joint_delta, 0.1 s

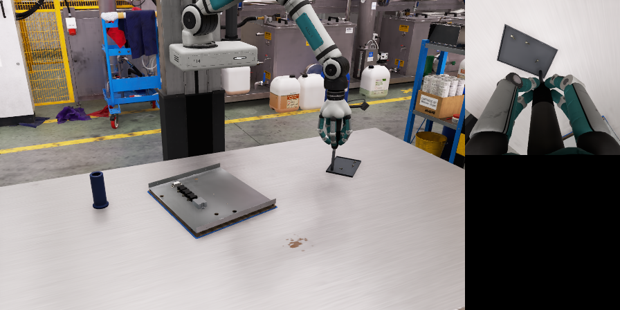R joints -29 56 83 1 35 108, 611 308 120, 8 5 -100, 18 -98 -4, 25, tips 0 -21 146, 19 -6 147, 11 16 146, -12 16 146, -20 -7 147. Torso joints 780. Base. Camera 1704 -528 650, -85 35 -40, 38 93 0

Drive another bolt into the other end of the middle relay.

R500510499499495501495t500532477i460513463m475466463r526465464l542514463 B500500500
